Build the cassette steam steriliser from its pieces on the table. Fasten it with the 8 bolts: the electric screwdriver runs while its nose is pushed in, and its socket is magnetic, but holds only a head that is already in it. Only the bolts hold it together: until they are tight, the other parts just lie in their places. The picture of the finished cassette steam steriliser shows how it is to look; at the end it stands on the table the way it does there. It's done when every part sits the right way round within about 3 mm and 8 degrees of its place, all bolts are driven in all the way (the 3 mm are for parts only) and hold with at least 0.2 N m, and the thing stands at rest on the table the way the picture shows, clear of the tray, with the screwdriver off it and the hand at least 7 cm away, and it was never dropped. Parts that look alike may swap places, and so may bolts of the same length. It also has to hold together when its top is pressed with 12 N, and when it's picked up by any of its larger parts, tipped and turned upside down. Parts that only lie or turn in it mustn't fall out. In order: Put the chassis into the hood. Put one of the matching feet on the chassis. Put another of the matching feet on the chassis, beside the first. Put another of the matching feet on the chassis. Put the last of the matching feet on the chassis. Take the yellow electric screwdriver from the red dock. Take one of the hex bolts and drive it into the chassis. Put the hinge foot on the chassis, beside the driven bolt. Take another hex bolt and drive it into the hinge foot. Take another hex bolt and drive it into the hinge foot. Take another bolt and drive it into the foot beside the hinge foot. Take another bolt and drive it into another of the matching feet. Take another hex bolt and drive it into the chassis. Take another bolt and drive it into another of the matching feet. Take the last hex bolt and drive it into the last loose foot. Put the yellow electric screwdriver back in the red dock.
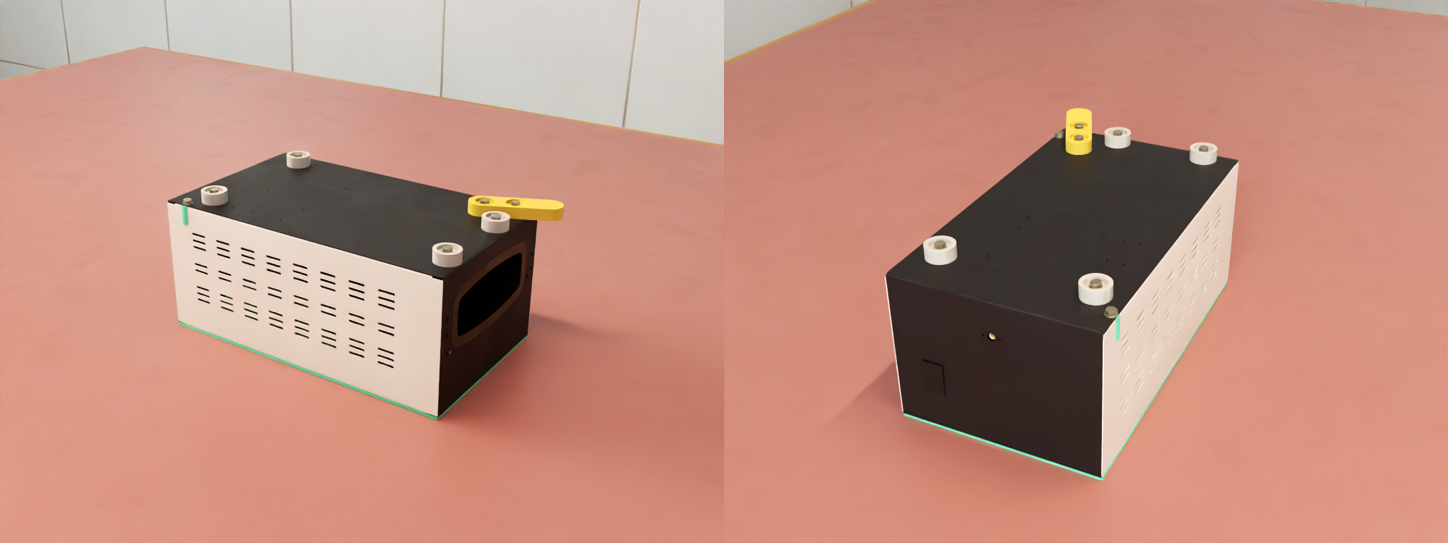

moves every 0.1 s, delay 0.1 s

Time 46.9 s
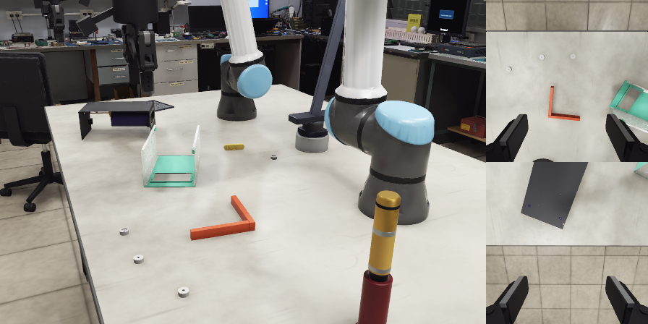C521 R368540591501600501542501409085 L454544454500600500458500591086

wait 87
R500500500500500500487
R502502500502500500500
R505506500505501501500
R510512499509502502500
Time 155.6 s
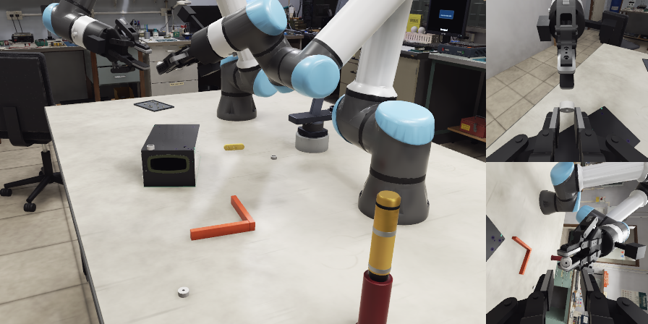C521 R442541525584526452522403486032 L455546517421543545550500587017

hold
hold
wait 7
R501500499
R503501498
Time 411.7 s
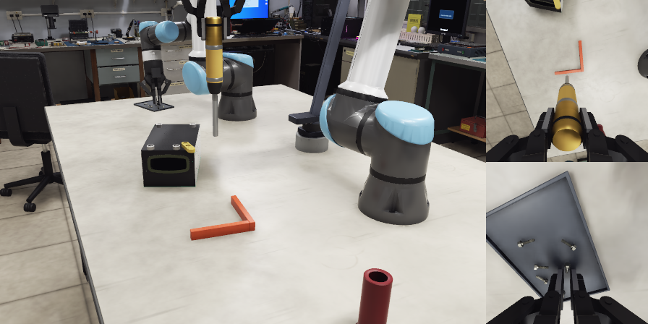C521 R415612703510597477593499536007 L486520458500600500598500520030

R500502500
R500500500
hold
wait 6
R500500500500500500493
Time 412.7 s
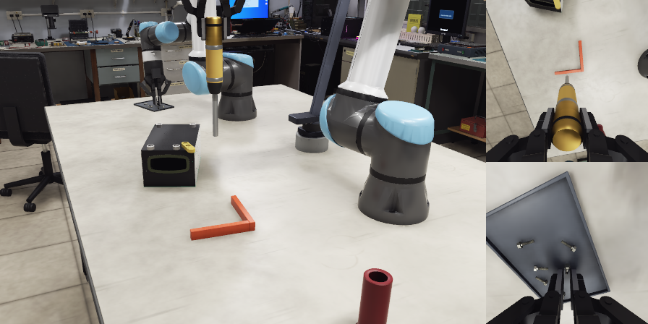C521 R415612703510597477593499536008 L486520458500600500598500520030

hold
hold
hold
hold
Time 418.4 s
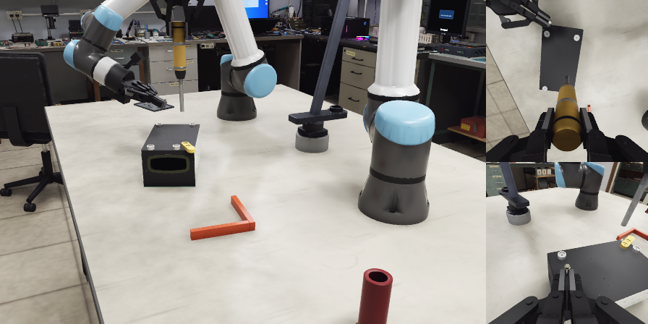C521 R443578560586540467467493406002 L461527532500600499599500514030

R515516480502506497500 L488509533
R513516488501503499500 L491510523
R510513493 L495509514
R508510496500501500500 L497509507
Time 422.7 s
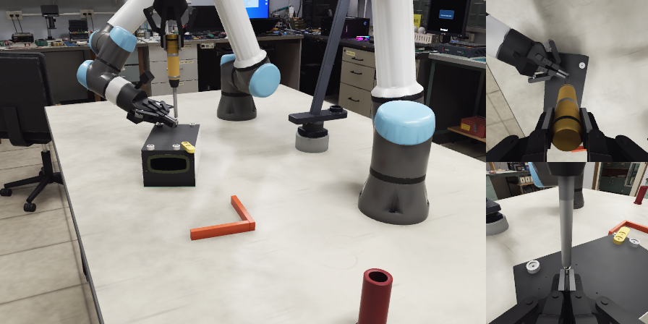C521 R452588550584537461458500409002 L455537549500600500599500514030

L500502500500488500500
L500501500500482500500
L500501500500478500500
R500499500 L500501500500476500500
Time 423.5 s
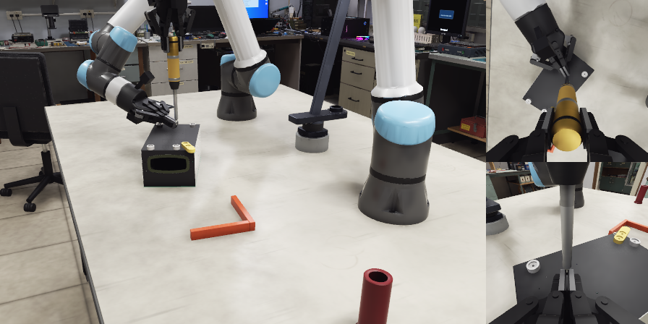C521 R452588550584538461458500409002 L455538548500600500575500566030

L500501500500475500500
L500501500500475500500
L501501500500475500500
L500501500500476500500
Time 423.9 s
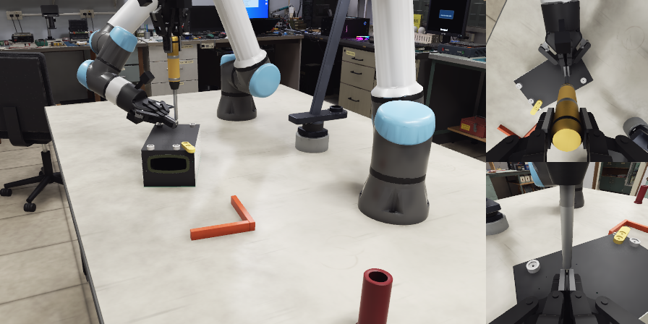C521 R452588550584538461458500409002 L455538548500600500549500587030

L500501500500481500500
L500500500500486500500
L500500500500492500500
hold
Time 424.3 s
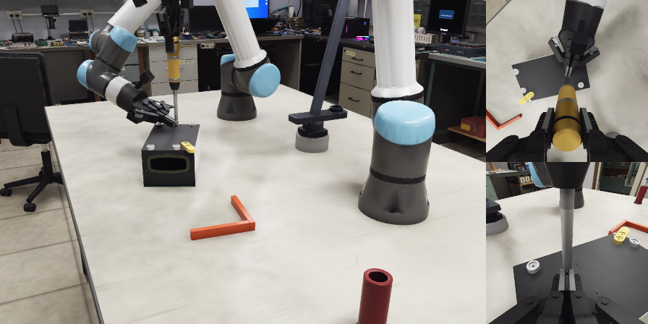C521 R452588550584537461458500409002 L455538548500600500520500598030

L500500500500503500500
L500500500500506500500
L500500500500505500500
hold
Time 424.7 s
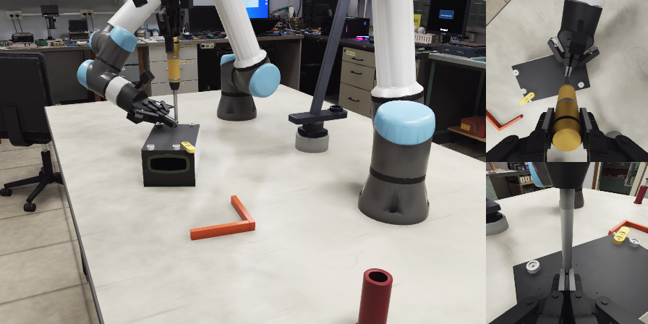C521 R452588550584537461458500409002 L455538548500600500523500597030

hold
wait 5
R500500500500500500514
R500500500500500500504
hold
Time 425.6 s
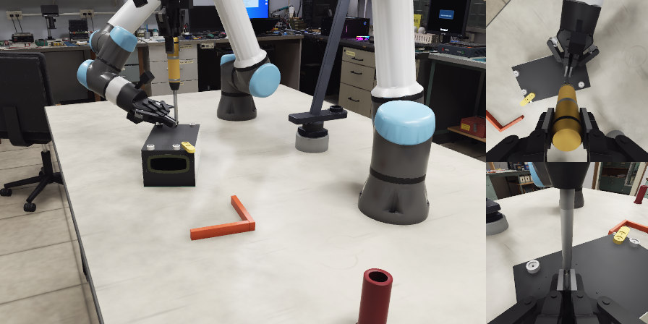C521 R452588550584538461458500409004 L455538548500600500525500597030

hold
hold
hold
hold
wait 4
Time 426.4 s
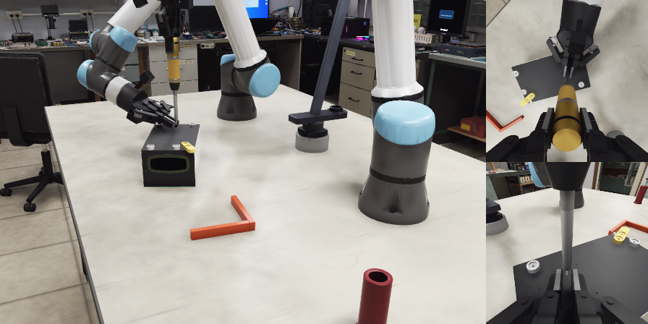C521 R452588550584537461458500409010 L455538548500600500525500597030

hold
hold
hold
hold
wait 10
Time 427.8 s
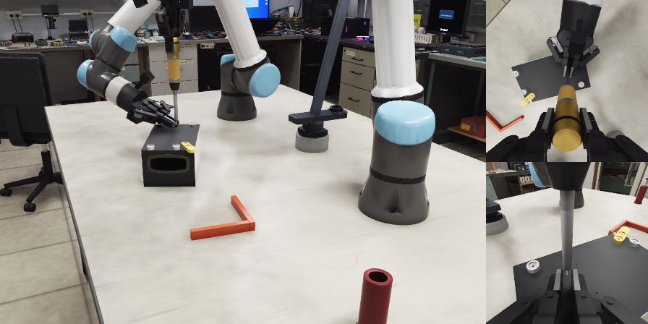C521 R452588550584537461458500409010 L455538548500600500525500597030

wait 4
L500498500
R498499501 L500497500
R495497503 L500495499
R491494505 L501491498
R487490507 L502487497
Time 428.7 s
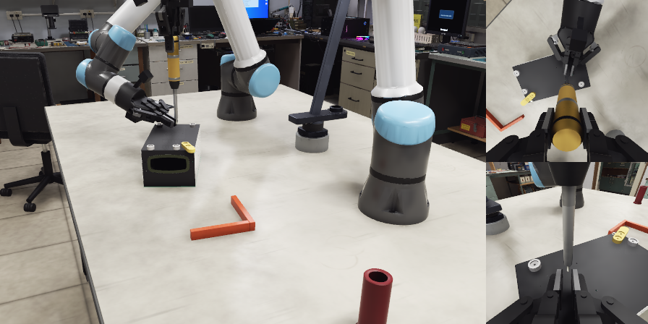C521 R450587551584537461458500409010 L455537548500600500525500597030

R484487512502502500500 L503485491
R482486518504504500503 L505483483
R482485526506506500500 L508483474
R484485534509509500500 L510486466
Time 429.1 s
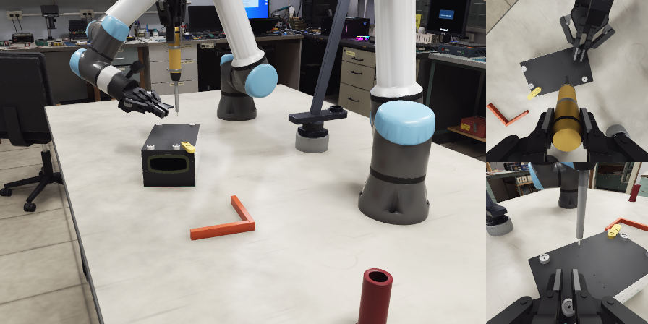C521 R443581557582539459454503411014 L457530543500600500525500597030

R485488542513512501496 L513493459
R486492546515514501500 L514500455
R487494549516515501500 L514506457
R487495551516515501500 L513512462
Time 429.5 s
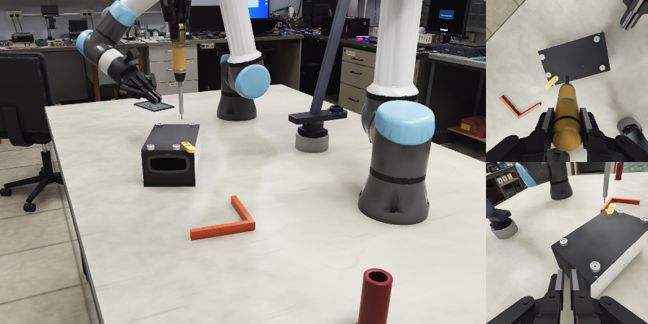C521 R437577575573548452438518424008 L462529525500600501525499597030

R487497552517515502500 L510516470
R487499551517515502500 L507517478
R487499552517516502500 L504515487
R487500552517515501500 L502511494
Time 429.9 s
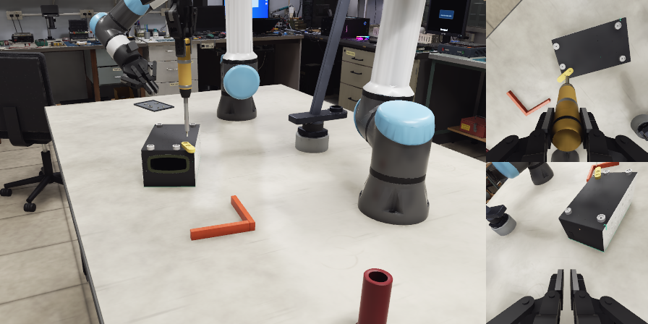C521 R431575598560562449422532447008 L466536513500600500525500597030

R487502551517515501500 L501507498
R487504551518515501500 L500505500
R487505552518515501500
R486506553517515502500
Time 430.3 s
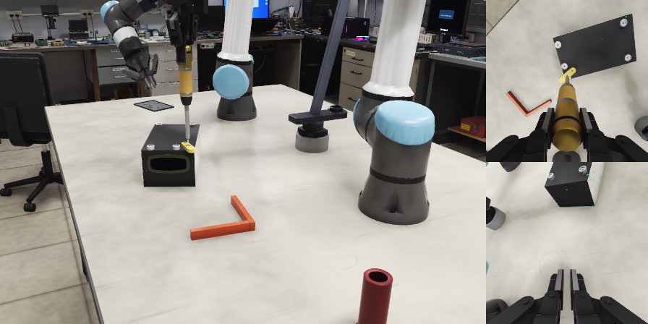C521 R425576620547575453412541476008 L467539512500600500525500597030

R487508553517516502500
R487509553518516501500
R486510551518515501500
R486511551517515501500
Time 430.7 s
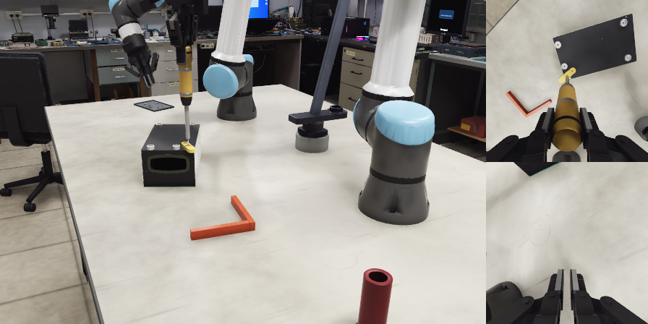C521 R420580643536586462409541508008 L467539512500600500525500597030

R486512552517515501500
R487513551517515502500
R487515552518515502500
R487516551518515501500
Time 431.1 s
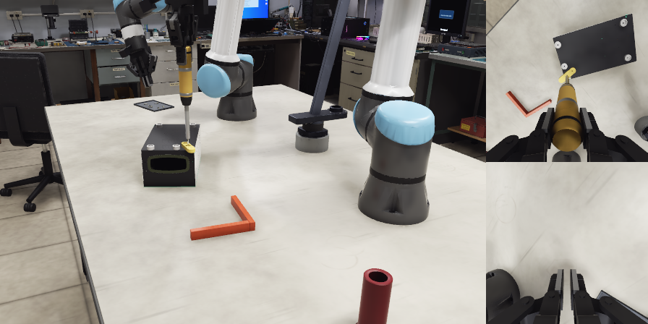C521 R414585665527593476414534538008 L467539512500600500525500597030

R487517551517515501500
R488517550517515502500
R488518550517515502500
R487519549516514502500
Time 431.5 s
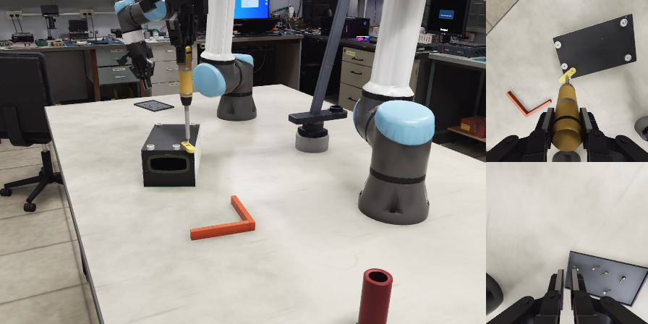C521 R409591684523597491424523561008 L467539512500600500525500597030

R488521546515513501500
R490521539514512501500
R492522531511509501500
R494522522508506501500
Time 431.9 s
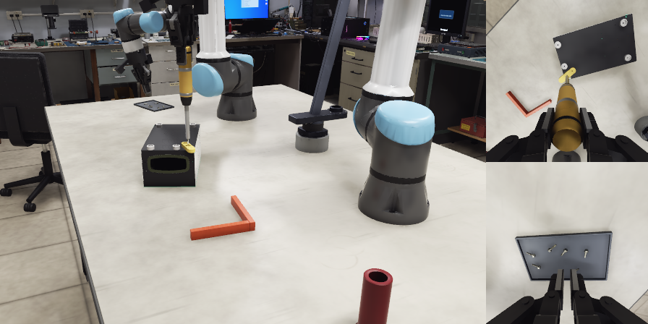C521 R404601705521597509439506579008 L467539512500600500525500597030

R496519512505503501500
R498516505503501501500
R499511502
R500508501
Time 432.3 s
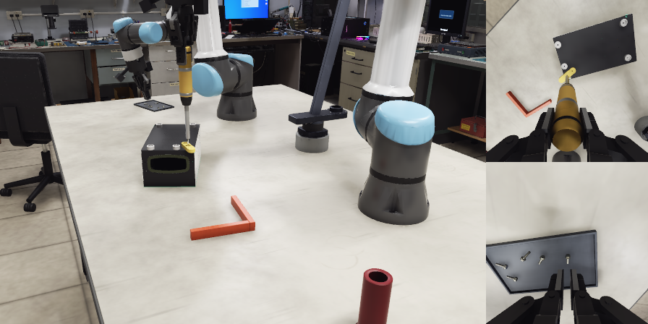C521 R403608710521597513443501582008 L467539512500600500525500597030

hold
hold
hold
hold
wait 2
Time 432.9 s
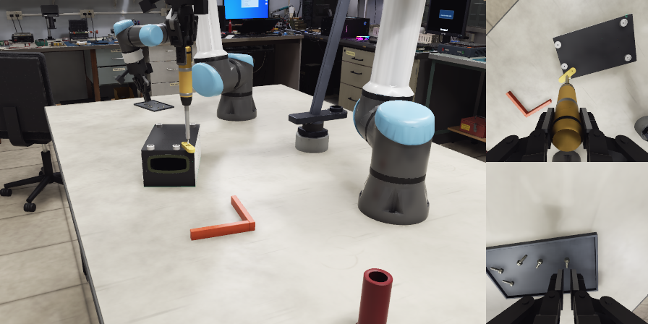C521 R403610710521597514442501582008 L467539512500600500525500597030

hold
hold
hold
hold
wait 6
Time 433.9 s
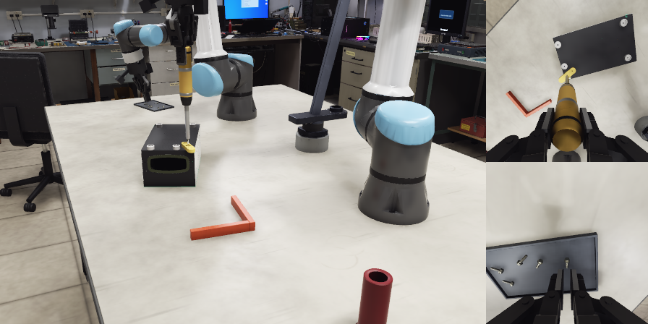C521 R403610710521597514442501582008 L467539512500600500525500597030

hold
hold
hold
hold
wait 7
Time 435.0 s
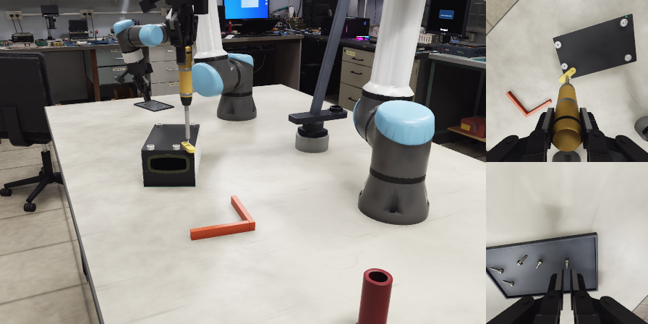C521 R403610710521597514442501582008 L467539512500600500525500597030

R500502500
R500504500
R500505500
R500504500
R500504500
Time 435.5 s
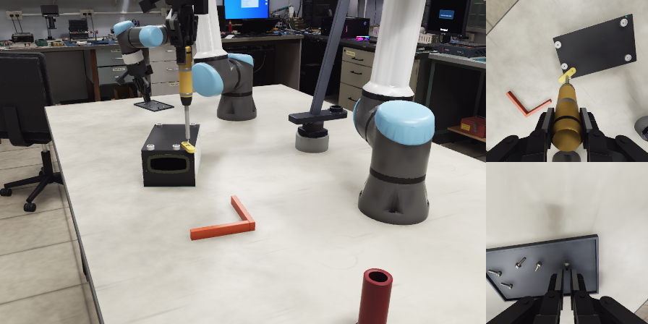C521 R403611710521597514442501582008 L467539512500600500525500597030

R500504500
R500503500
R500502500
R500500500
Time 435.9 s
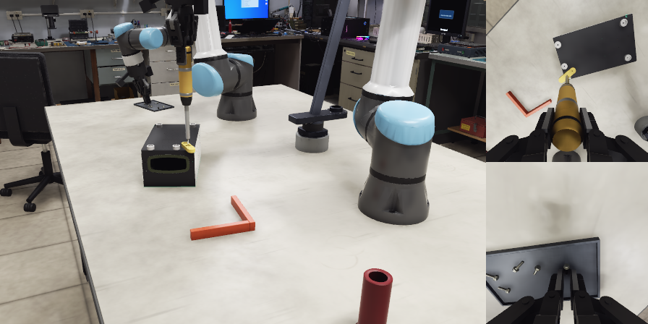C521 R403612710521597514442501582008 L467539512500600500525500597030

hold
hold
hold
hold
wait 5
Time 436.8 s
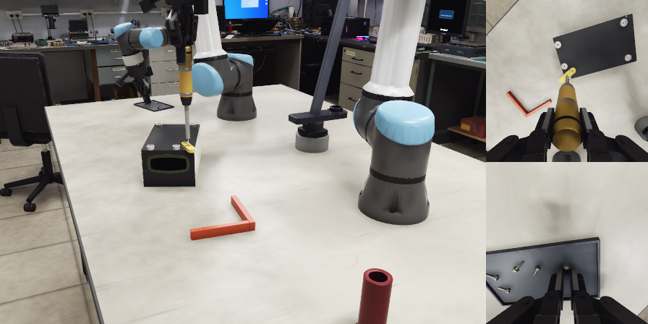C521 R403612710521597514442501582008 L467539512500600500525500597030

hold
hold
hold
hold
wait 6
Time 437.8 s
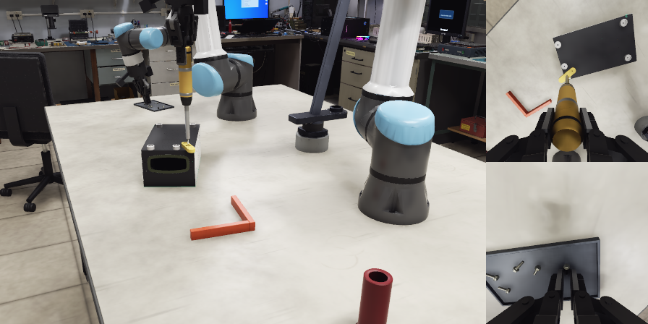C521 R403612710521597514442501582008 L467539512500600500525500597030

hold
R500500500500500500492
L500500500
hold
L500501500
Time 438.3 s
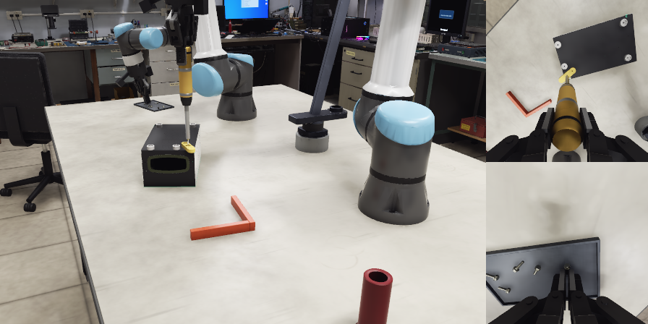C521 R403612710521597514442501582002 L467539512500600500525500597030

L500503500
L500504500
L500503500
L500502500
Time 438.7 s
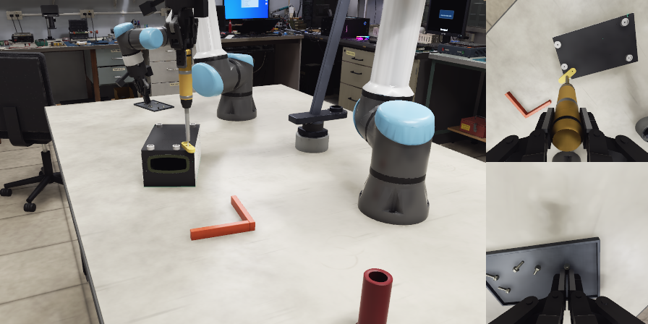C521 R403612710521597514442501582002 L467541512500600500525500597030

L500501500
hold
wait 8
L500500500
L500501500
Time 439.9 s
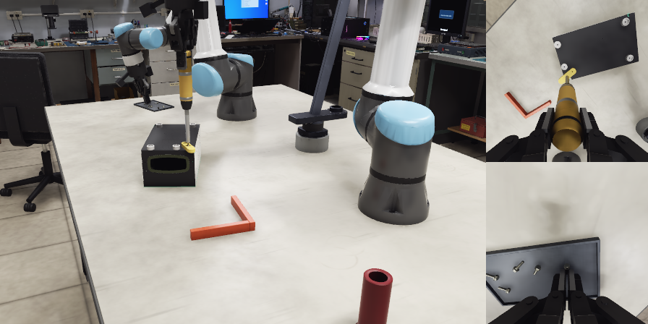C521 R403612710521597514442501582002 L467541512500600500525500597030

L500502500
L500503500
hold
hold
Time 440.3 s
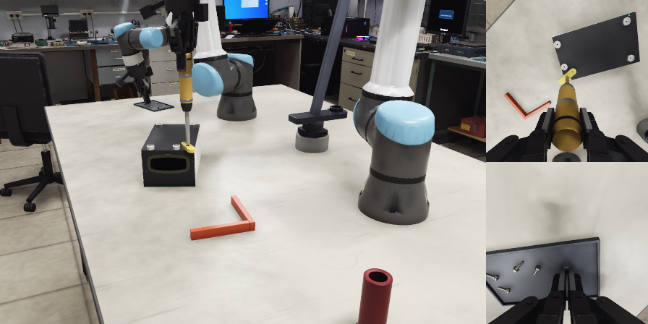C521 R403612710521597514442501582002 L467543512500600500525500597030

L500500500
hold
hold
hold
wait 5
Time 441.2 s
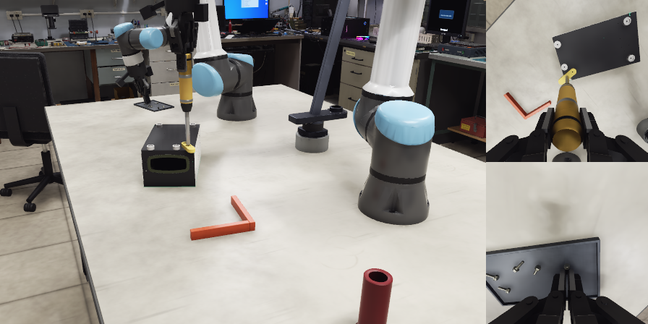C521 R403612710521597514442501582002 L467543512500600500525500597030

hold
hold
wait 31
R500497500
R500494499 L500501500
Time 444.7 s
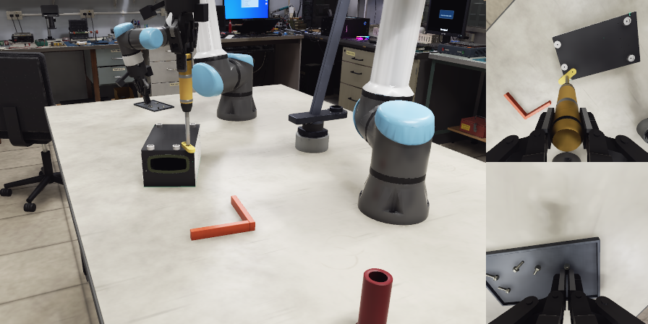C521 R403612710521597514442501582002 L467543512500600500525500597030

R501490495499499500500 L500502500
R503487489497497500500 L500504500
R504484480495495499500 L500505500
R506483470492492499500
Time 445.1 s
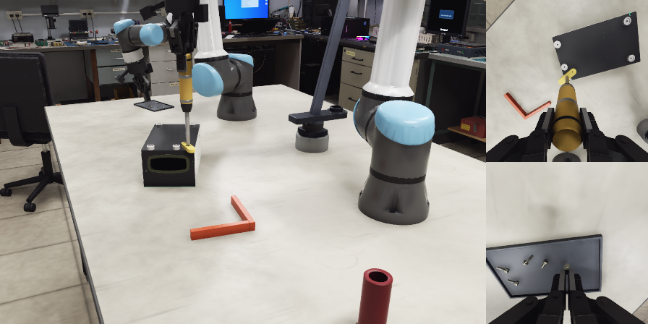C521 R403608708520597513441502580002 L467543512500600500525500597030

R509483460489489499500
R511485453487487499500 L500503500
R512486449486486498500
R513486448485486498500
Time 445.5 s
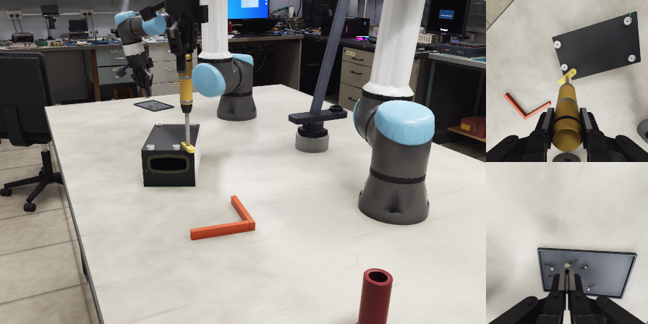C521 R407601692520598502429513569002 L467543512500600500525500597030

R513487447484486498500 L500503500
R512488446484486498500
R511488446484486498500
R511488446484485499500
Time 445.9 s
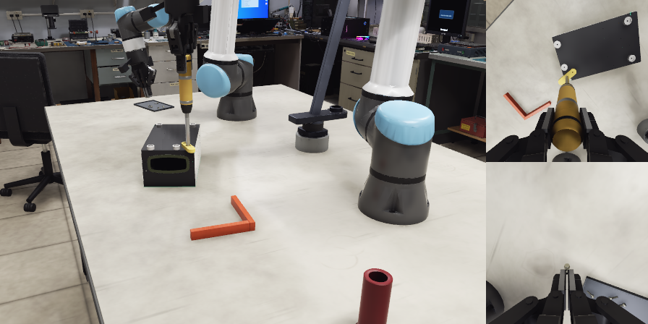C521 R412596669524596486417528549002 L466544512500600500525500597030

R512488445484485499500
R512489446485486498500
R512489446484486498500
R512490448484485498500
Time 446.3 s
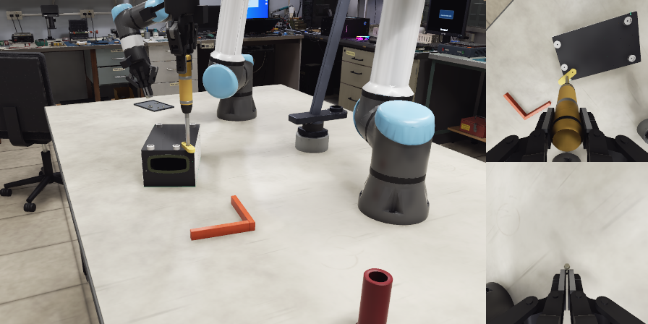C521 R418591646530591472410537522002 L466544512500600500525500597030

R512490447484485499500
R513491445484486498500
R513491445484486498500
R512492447484485499500
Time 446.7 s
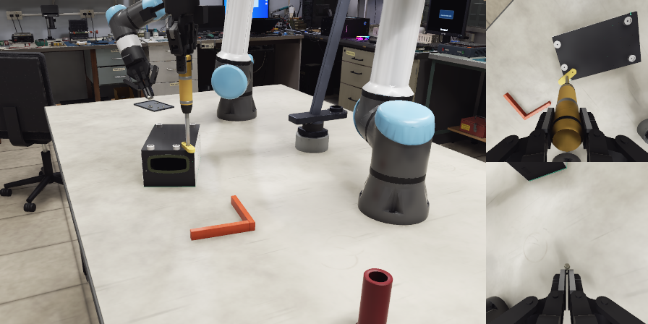C521 R423586623540583461409541494002 L466544512500600500525500597030

R512493447484486499500
R512493447484486498500
R513493447484486498500
R513493447485486499500
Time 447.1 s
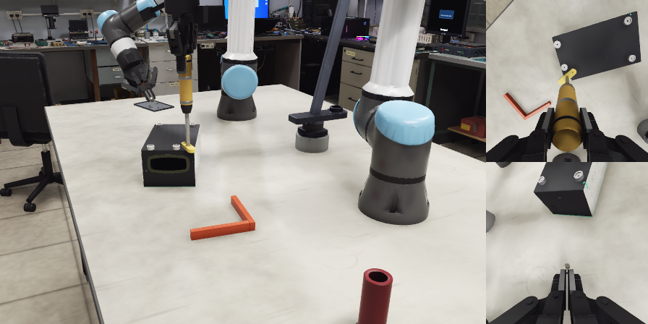C521 R429583600551573454414538465002 L466544512500600500525500597030

R512494446485485499500
R511494446484485498500
R512495446484486498500
R512496446484486498500
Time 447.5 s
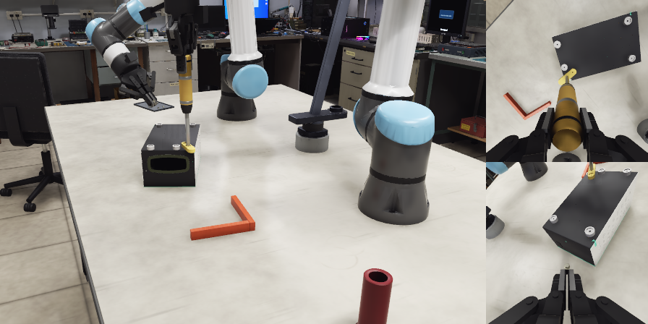C521 R434580577563562453426529440002 L466544512500600500525500597030

R512497446484486498500
R512498447484486498500
R513500449485486498500
R514502452487487498500
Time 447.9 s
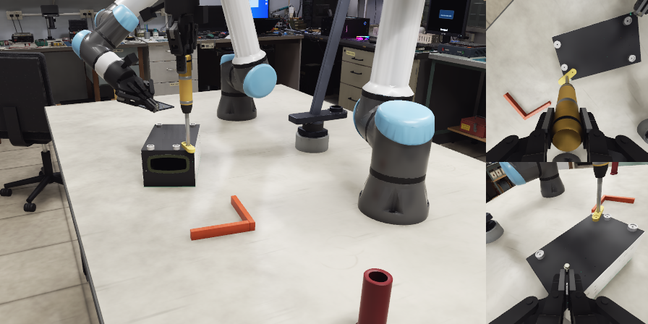C521 R439579557573551455440517422002 L466544512500600500525500597030

R514506460489490499500
R515509467491493499500
R516513476494496499500
R515515484497498500500
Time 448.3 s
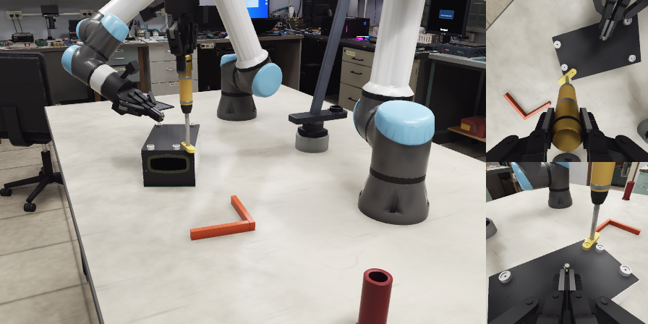C521 R445580538581543461455503411002 L466544512500600500525500597030

R513515490
R509512494
R506508497
R503505499
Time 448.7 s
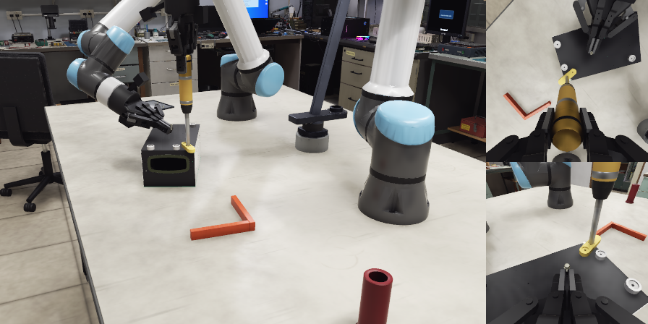C521 R451586532583540462458500409002 L466544512500600500525500597030

hold
hold
R500500500
hold
